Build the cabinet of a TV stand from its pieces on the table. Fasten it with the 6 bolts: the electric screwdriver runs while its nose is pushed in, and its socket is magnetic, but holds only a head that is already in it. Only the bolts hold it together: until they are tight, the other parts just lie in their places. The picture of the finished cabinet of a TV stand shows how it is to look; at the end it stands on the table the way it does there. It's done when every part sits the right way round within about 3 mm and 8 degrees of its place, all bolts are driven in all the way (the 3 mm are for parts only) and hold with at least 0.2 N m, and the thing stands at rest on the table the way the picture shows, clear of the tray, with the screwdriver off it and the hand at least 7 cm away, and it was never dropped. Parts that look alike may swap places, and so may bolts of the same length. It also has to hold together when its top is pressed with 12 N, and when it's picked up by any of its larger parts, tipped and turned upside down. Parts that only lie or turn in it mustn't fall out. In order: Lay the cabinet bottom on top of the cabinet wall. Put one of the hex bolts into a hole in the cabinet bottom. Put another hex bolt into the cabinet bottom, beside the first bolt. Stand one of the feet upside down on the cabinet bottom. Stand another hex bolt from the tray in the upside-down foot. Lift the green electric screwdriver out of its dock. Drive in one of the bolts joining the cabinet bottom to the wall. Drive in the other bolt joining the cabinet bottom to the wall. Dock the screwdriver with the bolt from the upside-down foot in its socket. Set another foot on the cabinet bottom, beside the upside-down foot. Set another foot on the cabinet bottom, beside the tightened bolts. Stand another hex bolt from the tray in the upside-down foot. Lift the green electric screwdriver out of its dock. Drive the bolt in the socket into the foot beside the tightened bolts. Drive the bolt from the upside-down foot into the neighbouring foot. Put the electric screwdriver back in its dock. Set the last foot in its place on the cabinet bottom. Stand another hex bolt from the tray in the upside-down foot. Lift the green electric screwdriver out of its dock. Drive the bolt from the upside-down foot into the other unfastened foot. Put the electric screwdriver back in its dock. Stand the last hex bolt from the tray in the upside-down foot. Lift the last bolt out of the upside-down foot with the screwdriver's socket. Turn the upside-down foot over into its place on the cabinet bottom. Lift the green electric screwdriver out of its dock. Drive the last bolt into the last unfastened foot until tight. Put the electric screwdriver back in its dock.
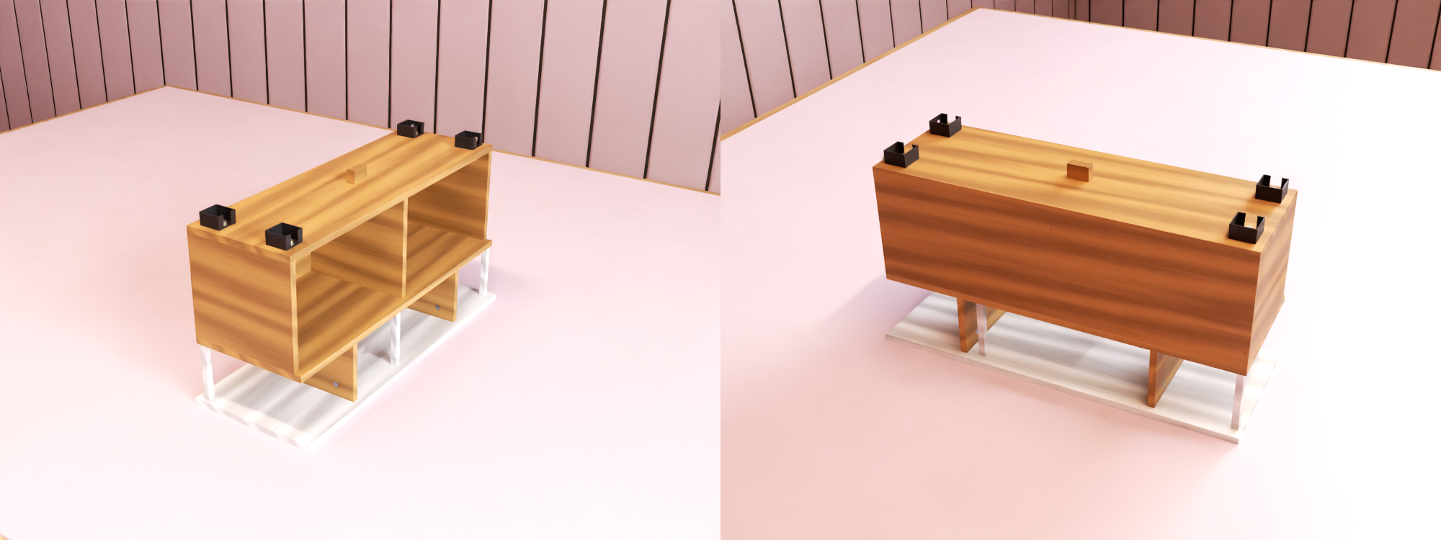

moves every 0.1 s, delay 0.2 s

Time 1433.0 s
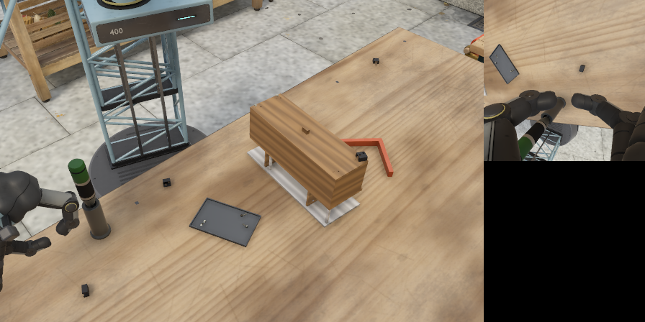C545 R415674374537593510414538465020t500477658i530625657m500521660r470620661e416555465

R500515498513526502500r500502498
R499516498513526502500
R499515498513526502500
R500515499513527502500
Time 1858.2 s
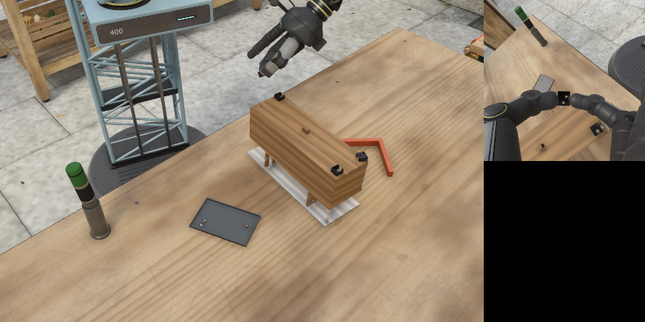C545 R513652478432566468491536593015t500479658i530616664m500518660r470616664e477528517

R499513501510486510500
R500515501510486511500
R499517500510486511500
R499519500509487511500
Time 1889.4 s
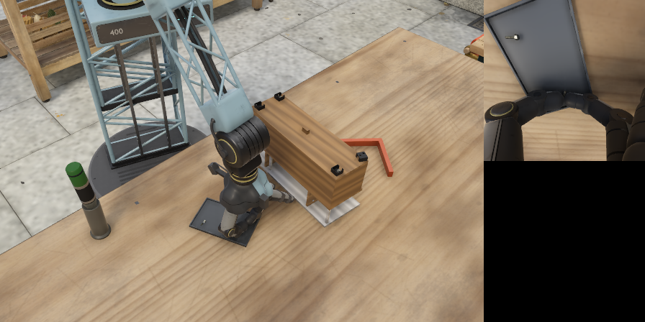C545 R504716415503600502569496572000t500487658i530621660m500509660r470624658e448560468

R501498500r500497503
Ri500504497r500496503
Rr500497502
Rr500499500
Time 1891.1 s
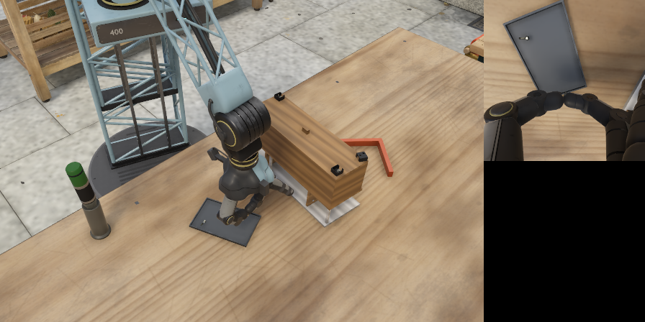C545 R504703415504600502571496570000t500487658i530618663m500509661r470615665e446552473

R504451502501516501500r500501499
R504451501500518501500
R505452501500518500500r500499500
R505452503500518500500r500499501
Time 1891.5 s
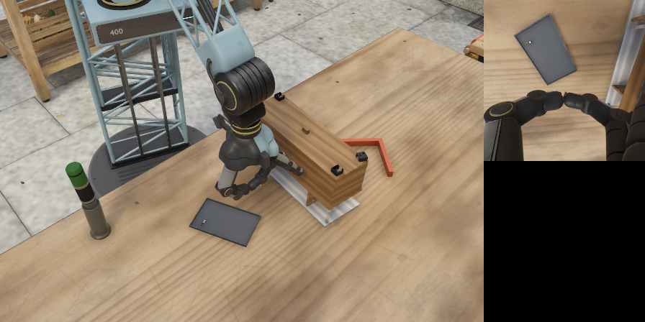C545 R506680416504600501584496554000t500487658i530618663m500509661r470616664e444537484

R505451504501518500500r500499501
R505451503501518500500
R505451502501518500500r500499500
R506451502500518500500
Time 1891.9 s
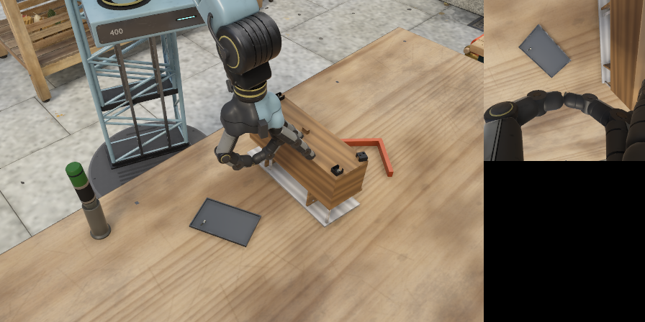C545 R508660417504600500595496530000t500487658i530618663m500509661r470614666e444528494

R508451504500518500500
R511452505500518500500r500499500
R512454505501519500500r500499501
R517457508501518500500
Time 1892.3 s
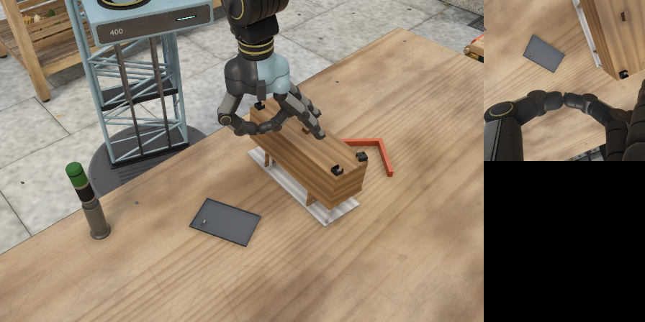C545 R510640418505600499600495504000t500487658i530618663m500509661r470613665e444521504

R521460511501518500500
R529472514500517500500
R533486515500516500500
R535506516501516500500
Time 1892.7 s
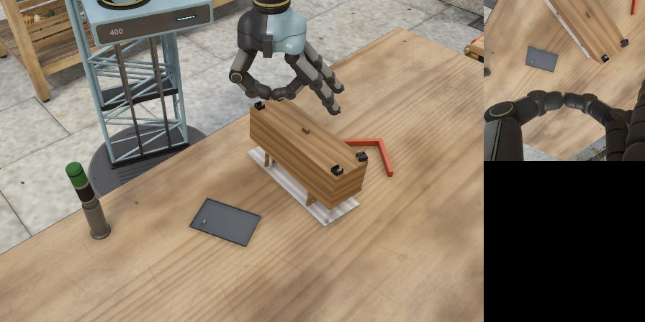C545 R518622422505600498597495478000t500487658i530618663m500509661r470613666e448518510

R534520515501517500500t500502499
R528533512500518500500
R522541509500518500500
R515545507500518499500
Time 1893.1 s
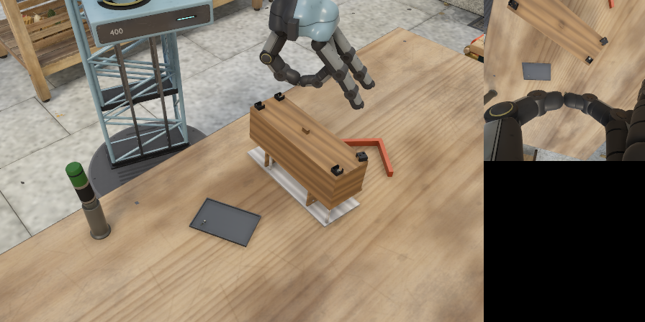C545 R532626428504600498589496455000t500487658i530618663m500509661r470613666e457521511

R512548506500518499500
R509548505499517499500
R508549504499516500500
R507548503500512500500
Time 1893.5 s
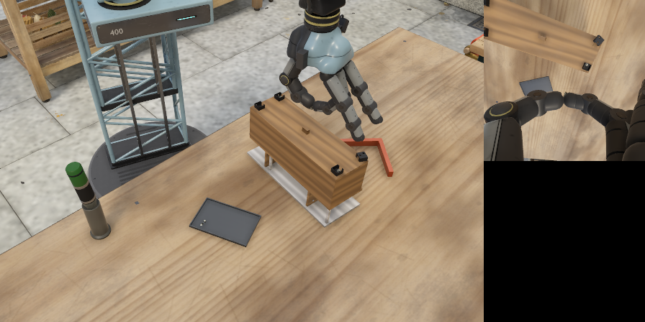C545 R538645430503600497574496433000t500487658i530618663m500509661r470613666e465527508

R506547503500509500500
R505542503499506499500
R504536503499503499500
R502526501
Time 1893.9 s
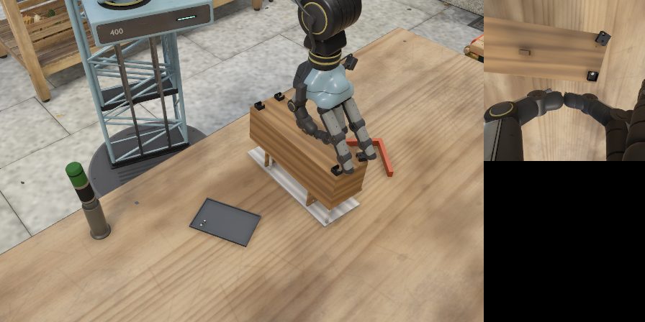C545 R541662431502600497563496423000t500487658i530618663m500509661r470612666e471532505

R501519500
R501510500
hold
R500500500500501500500
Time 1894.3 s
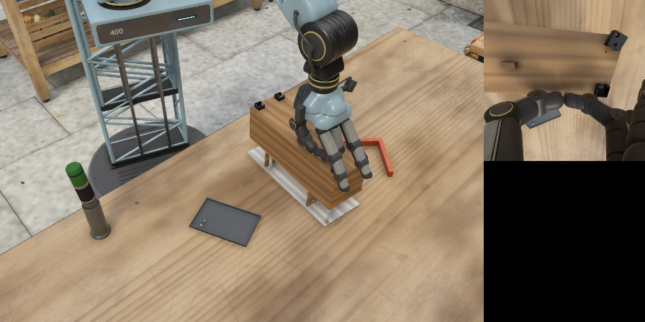C545 R542675432503600496561495421000t500487658i530618663m500509661r470612667e475537502

hold
R500500500500500500500
hold
hold
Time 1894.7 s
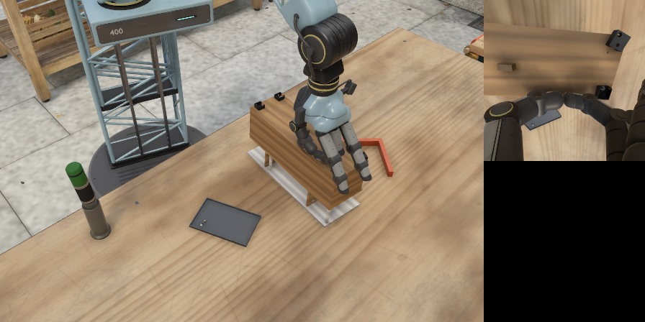C545 R542675432503600496560495420000t500487658i530618663m500509661r470612667e476537502

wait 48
R500500500500498500500
R500501500500493500500
R499502500500489500500
R499502500500487500500
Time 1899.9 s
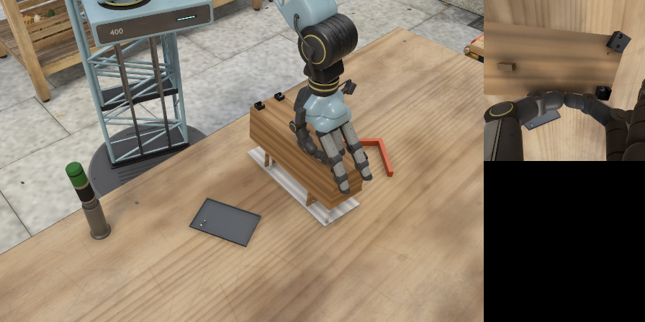C545 R543675432503600496564495423000t500487658i530618663m500509661r470612667e475537501

R499502501500488500500
hold
R500501501
R500501500
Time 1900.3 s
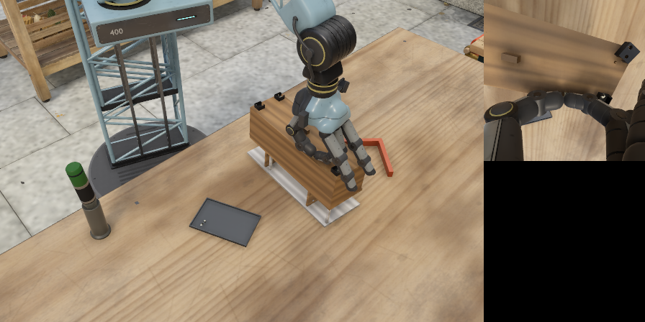C545 R542676432503600497575495434000t500487658i530618663m500509661r470612667e474538500

Rm500499499
Rt500501500m500499500
Rt500499500m500501500
hold
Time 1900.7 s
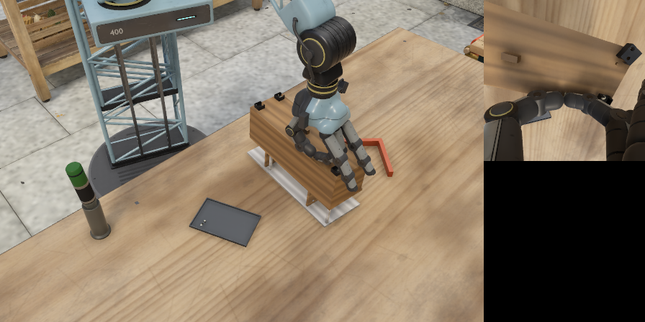C545 R542677432503600497575495434000t500487658i530618663m500509661r470612667e474538500

Rt500498500m500502500
R500500500500499500500t500496500i500503498m500505500r500505496
Ri500504496r500508494
Rt500498500i500505495r500510493
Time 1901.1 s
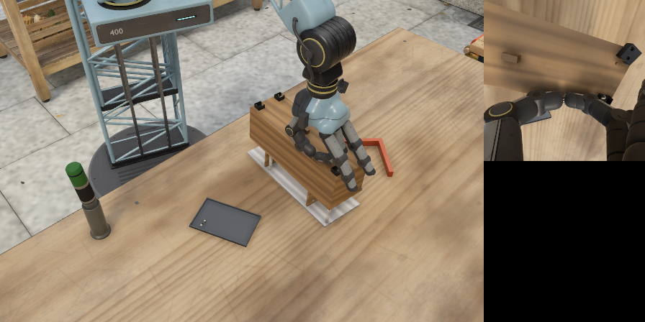C545 R542677432503600497575495434002t500485658i530618663m500511661r470613666e474538500

Rr500508494
Ri500503497
Ri500506494r500502498
Ri500507494m500500499
hold
Rr500502498
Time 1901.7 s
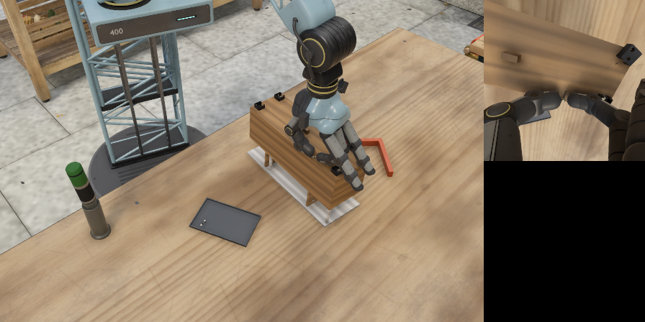C545 R542677432503600497575495434008t500483658i530617663m500514661r470624658e474538500

Rr500503497
hold
hold
R499499500501500499500
R499497500503501497500
